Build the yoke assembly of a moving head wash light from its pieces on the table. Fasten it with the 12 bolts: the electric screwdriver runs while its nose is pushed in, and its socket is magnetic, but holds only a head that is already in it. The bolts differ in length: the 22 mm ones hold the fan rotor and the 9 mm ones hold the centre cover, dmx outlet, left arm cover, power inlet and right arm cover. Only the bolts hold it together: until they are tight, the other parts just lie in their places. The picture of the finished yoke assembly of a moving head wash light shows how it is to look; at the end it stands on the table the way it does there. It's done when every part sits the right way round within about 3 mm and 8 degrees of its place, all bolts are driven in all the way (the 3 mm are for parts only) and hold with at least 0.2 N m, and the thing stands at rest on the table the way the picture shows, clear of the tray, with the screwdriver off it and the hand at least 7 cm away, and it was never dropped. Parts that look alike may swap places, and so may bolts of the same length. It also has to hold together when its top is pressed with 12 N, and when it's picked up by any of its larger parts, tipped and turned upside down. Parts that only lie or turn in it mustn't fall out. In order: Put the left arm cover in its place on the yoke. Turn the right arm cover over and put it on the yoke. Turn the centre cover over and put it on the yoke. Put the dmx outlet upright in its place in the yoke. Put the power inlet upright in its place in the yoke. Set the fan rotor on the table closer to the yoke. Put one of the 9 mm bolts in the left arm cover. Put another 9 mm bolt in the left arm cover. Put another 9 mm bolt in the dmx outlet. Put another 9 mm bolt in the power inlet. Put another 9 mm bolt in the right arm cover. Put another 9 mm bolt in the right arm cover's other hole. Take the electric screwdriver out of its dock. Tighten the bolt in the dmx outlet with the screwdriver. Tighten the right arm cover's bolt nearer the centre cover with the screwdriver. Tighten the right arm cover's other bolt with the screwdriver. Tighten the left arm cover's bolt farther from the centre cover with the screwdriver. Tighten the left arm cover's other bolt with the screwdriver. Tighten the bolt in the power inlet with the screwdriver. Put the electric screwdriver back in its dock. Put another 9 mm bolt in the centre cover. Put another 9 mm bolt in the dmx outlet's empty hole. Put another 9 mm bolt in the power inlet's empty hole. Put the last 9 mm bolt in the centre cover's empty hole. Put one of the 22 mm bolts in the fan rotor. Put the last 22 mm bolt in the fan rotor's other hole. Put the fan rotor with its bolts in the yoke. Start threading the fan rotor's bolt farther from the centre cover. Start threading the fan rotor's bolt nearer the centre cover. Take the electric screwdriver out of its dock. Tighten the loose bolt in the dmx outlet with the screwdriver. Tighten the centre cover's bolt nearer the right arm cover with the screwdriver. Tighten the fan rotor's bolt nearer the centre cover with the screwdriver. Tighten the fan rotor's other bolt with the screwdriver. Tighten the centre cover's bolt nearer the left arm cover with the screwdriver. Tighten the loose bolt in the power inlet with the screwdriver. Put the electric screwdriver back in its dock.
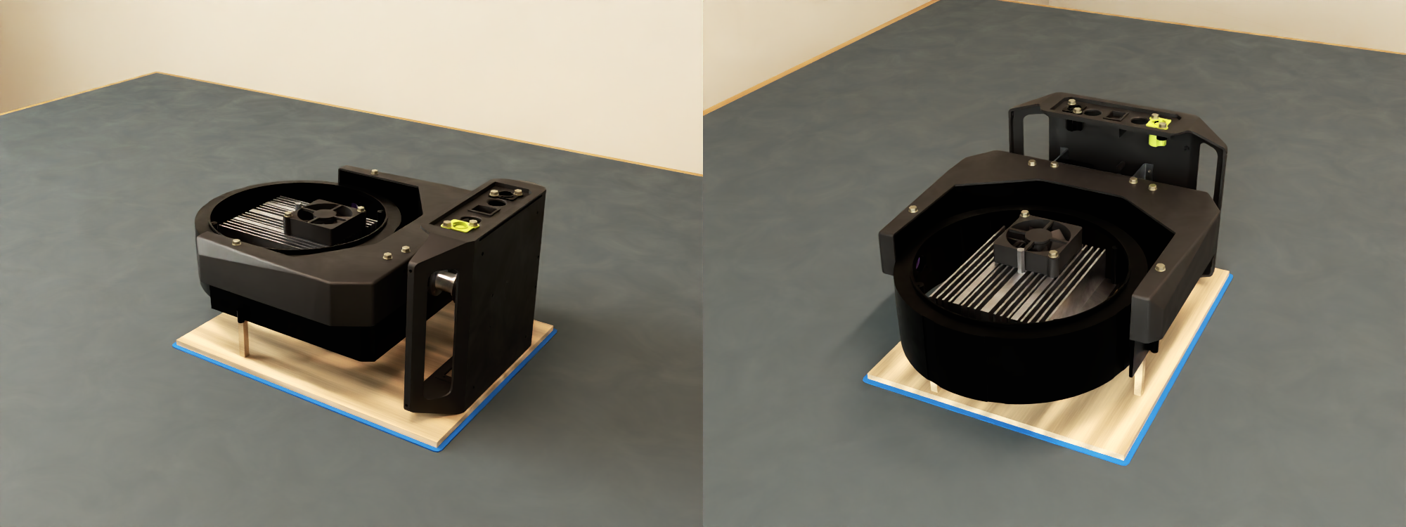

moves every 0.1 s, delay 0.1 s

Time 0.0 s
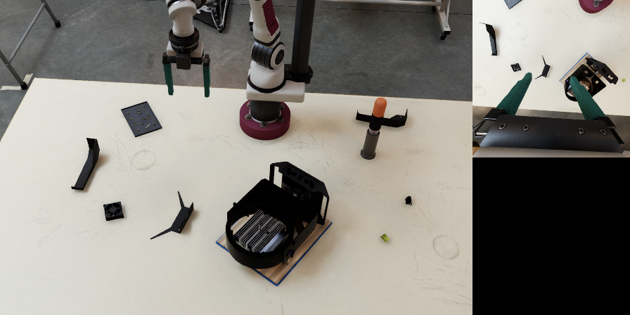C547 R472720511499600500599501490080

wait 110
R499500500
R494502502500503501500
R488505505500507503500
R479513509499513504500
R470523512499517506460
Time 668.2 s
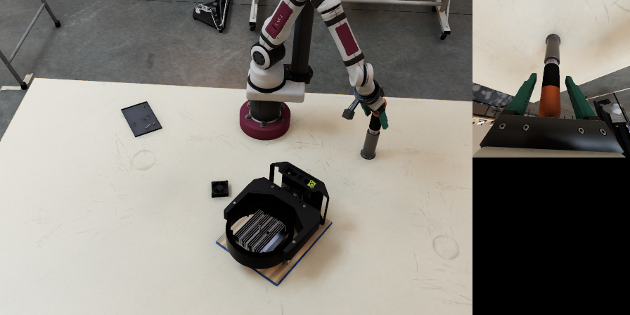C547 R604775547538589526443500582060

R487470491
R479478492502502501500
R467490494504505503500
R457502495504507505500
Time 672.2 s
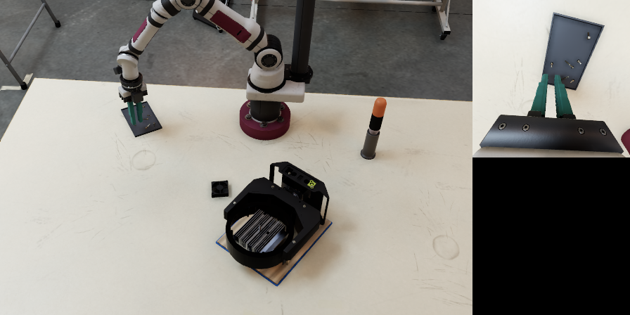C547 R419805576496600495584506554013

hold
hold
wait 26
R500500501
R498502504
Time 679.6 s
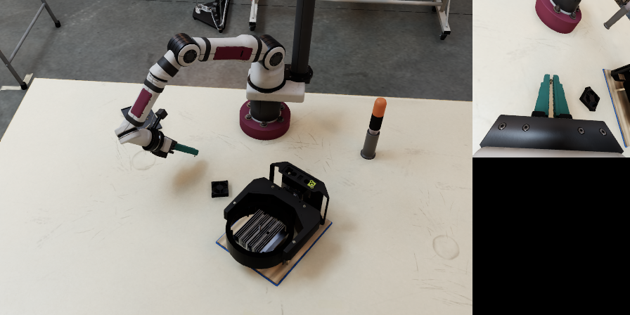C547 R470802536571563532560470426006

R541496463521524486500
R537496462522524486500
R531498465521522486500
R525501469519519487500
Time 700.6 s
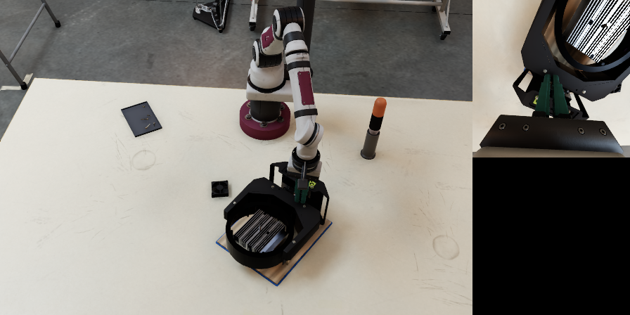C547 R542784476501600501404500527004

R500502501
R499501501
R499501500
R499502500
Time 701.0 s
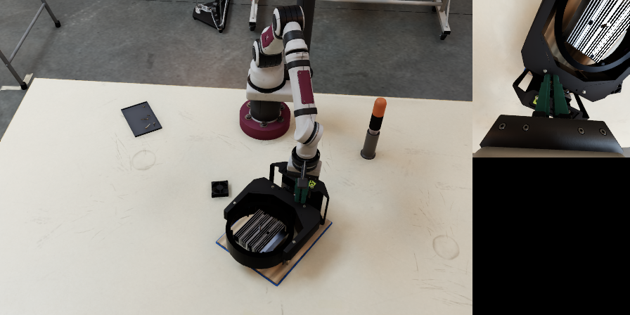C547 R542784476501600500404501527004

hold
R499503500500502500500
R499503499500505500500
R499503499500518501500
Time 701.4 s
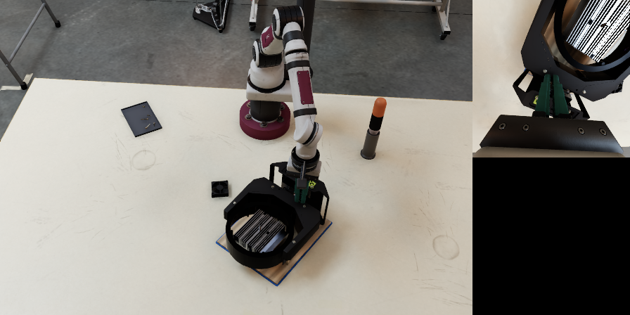C547 R542784476502600500404501529004

R499503499500538501500
R500503499500551500500
R499503500500555500500
R499503500500555501500
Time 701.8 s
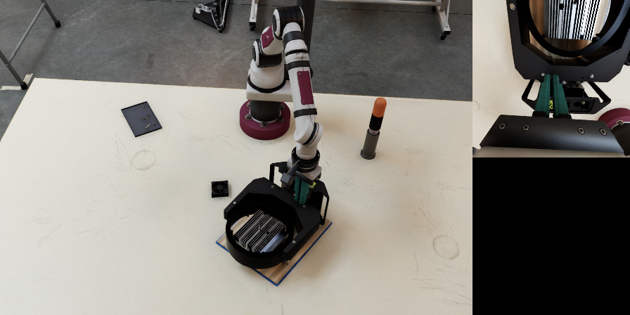C547 R542784477501600500435501576004

R499503500500556501500
R499503500501556500500
R499503500501556500500
R499503500501555500500
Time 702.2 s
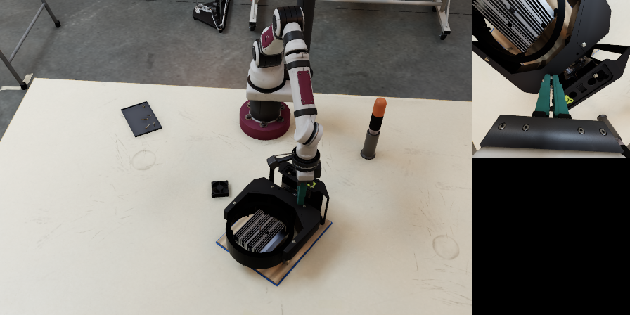C547 R543784477501600499510500599004

R499503500500555500500
R499503501500556500500
R499502501501556500500
R499502501501556500500
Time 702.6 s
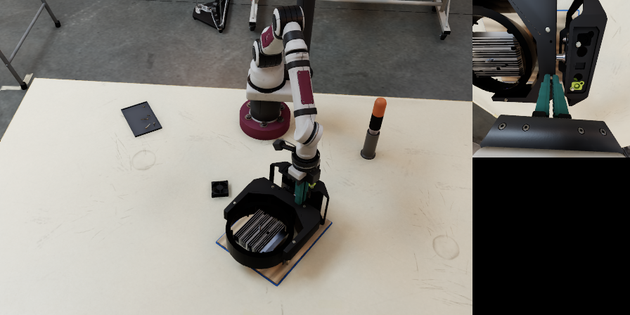C547 R544784477501600498572501569004

R500502501501555500500
R500502501501555500500
R500502501501556500500
R500502501501556499500
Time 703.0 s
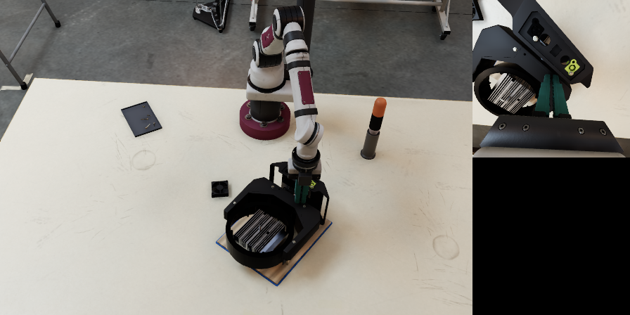C547 R544784476499600499599501485004

R500502501501556499500
R500502501501556499500
R500502501500555500500
R500502501500556500500
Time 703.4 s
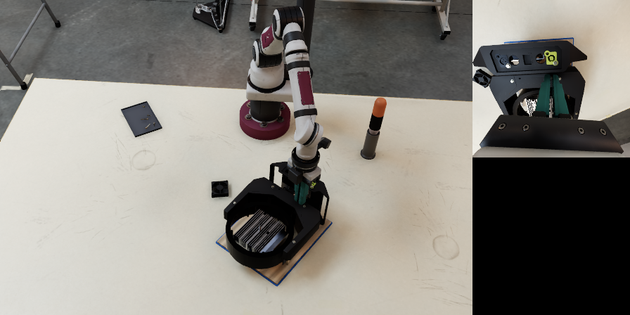C547 R543784475499600500557500418004

R500502500500556499500
R501502500500556499500
R501502500500555500500
R501502500500556500500
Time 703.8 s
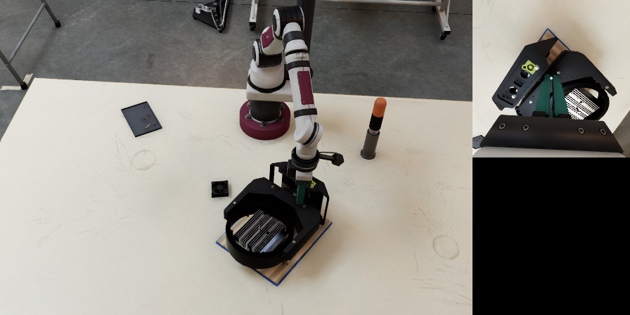C547 R543784475499600500490500400004

R501502500500556499500
R500502500500541499500
R500502500500519500500
R500502499500505500500
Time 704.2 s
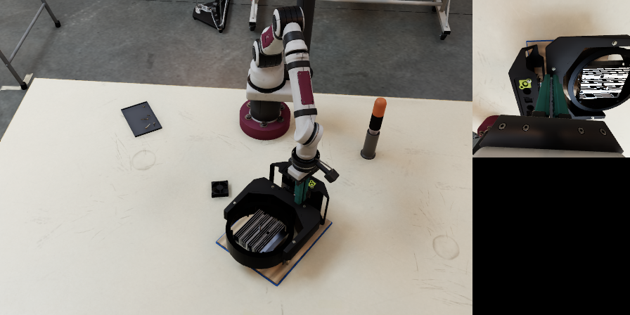C547 R542784475500600501424501435004

hold
hold
R500501500
R500500500
R500499500
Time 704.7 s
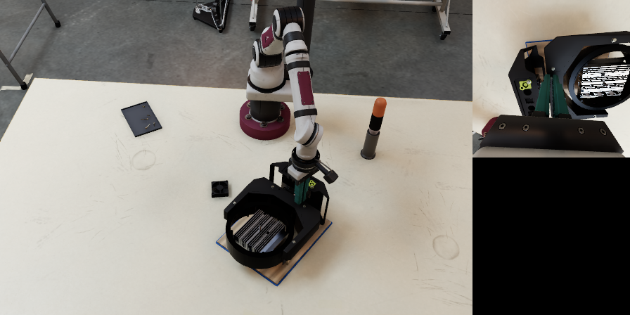C547 R542784475500600501423501436004

R500498500
R500498500500510500500
R500498500500529500500
R500498500500542500500
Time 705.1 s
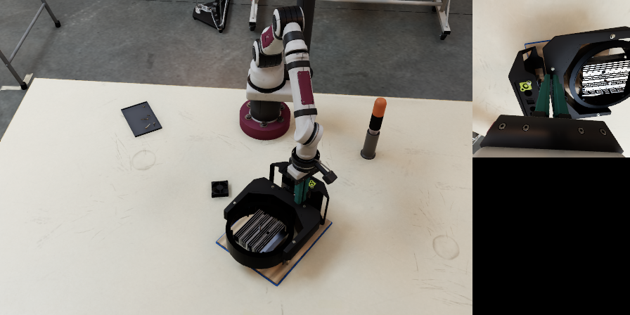C547 R542784475500600501420501440004

R500498500500543500500
R500498500500533500500
R500498500500517500500
hold
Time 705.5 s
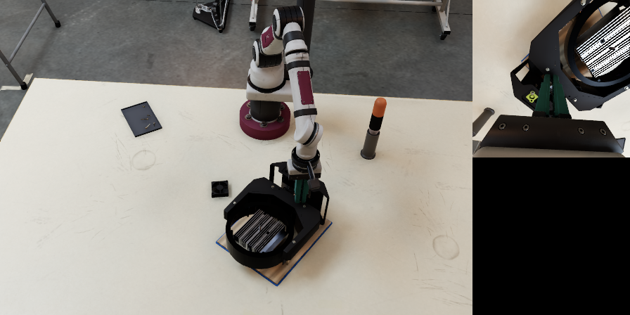C547 R541784476501600501400501496004

hold
hold
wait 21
R499498500500500500514
R499498500500500500505
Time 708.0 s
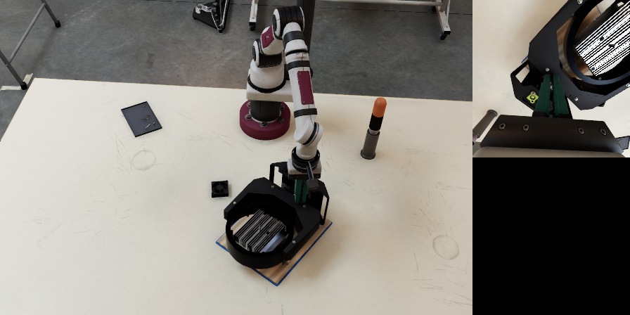C547 R541784476501600501400501497004

hold
hold
hold
R501496500
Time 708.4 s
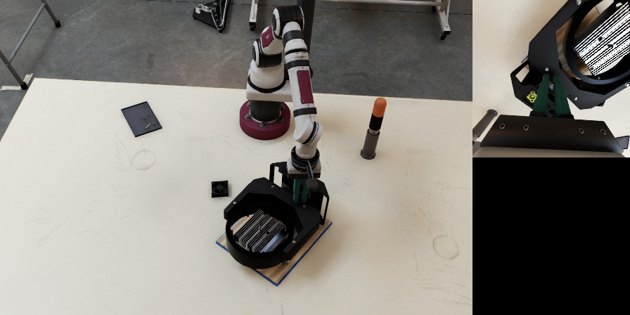C547 R541783476501600501400501497009

R501490501
R497483503
R491477505501499499500
R479481512502497498500
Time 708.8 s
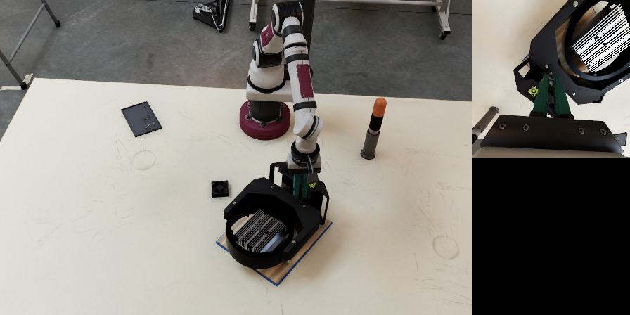C547 R541779476501600500400501497009

R467491521502495497500
R459499527503494497500
R457504528503494497503
R456507529503494497500
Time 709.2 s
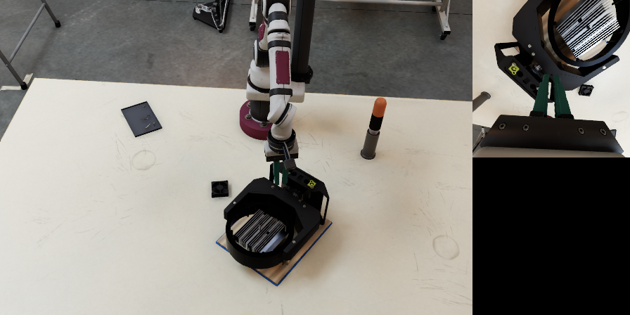C547 R526774485506600503401506490009

R456508531503493498500
R458508532503493498500
R459509534503493498500
R460510535502493498500
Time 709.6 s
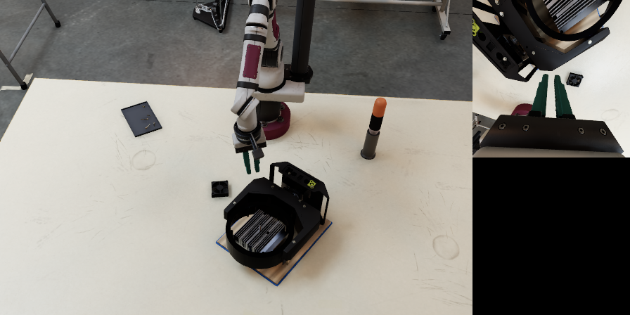C547 R508777498511599507403512481012

R461511537502493498500
R463511538502493498500
R464510538502493498500
R465510539501492498500
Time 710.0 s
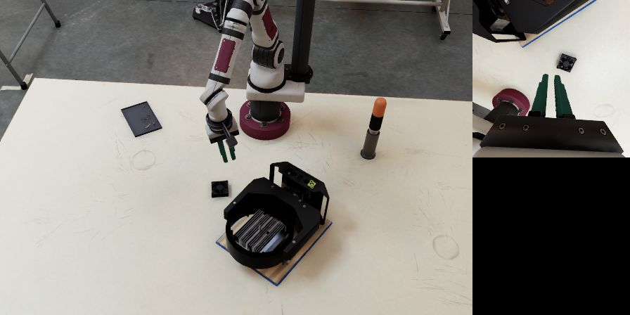C547 R492782513514598509406517471012

R466511540501492498500
R466511540501492498500
R466511540500491498500
R465511540499491498500
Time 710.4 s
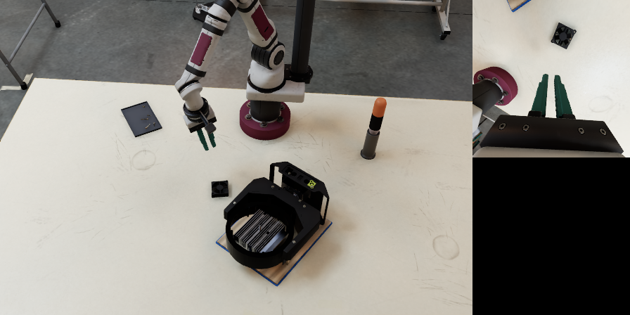C547 R477786529518598511410521461012

R466511540499491498500
R466511540499491499500
R466511540498490499500
R466510540498490500500
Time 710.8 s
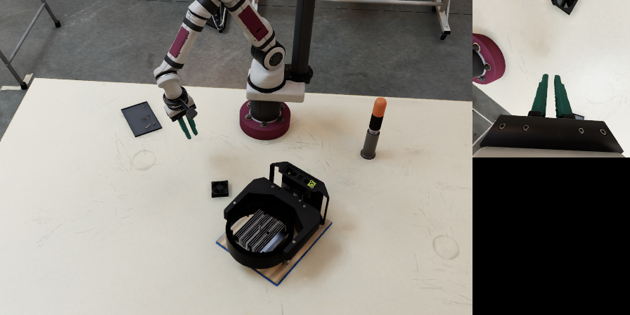C547 R463791546521597509417523449012

R465510540497491500500
R465511540497491501500
R465511540497491502500
R465510541498492502500
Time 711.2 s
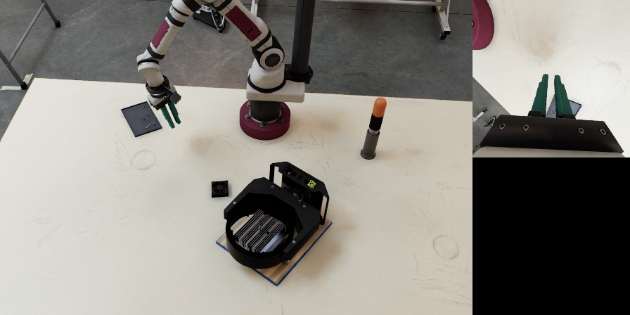C547 R449795562521598506425520437012

R464510541498492503500
R465510542498492504500
R465510542498493504500
R465509542498493505500
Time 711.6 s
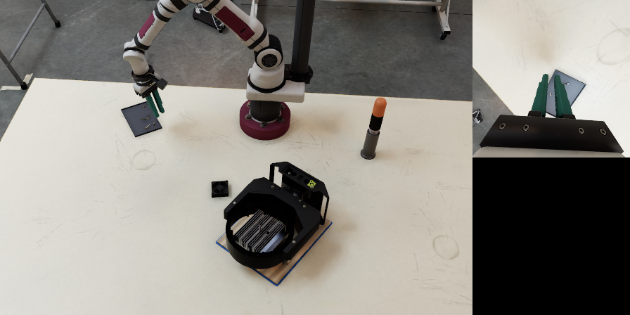C547 R434799579518598503432514428012

R466509542498493506500
R468509541499494506500
R470509538500494506500
R477509529500495506500
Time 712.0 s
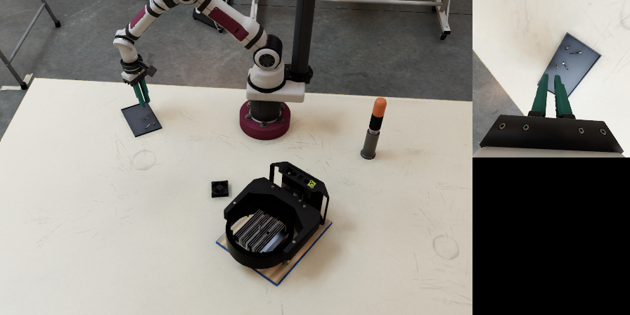C547 R422802594512599500437508423012

R484508519500497505500
R491506511
hold
R499501501
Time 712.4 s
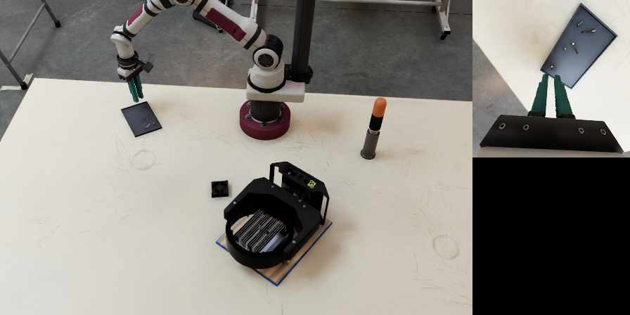C547 R415805603507600500440504420012

hold
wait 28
R501501499
R506503496
R511505492
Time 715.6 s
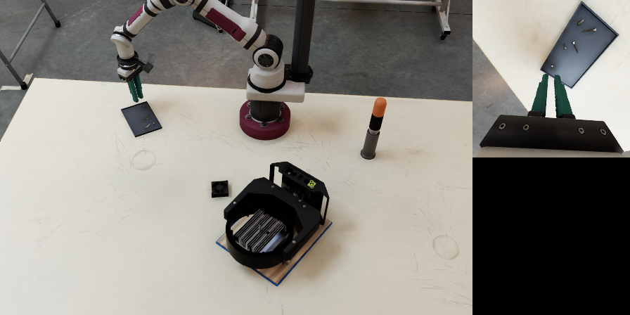C547 R415805603506600501440504420012

R512506491
R511508492
R506509496
R502509499
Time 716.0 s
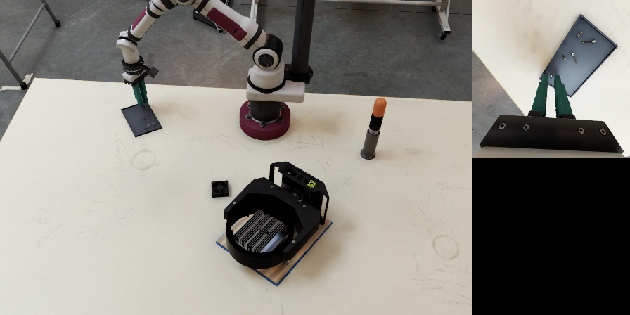C547 R419808600506600501440504420012

R500506500
R500504500
hold
hold
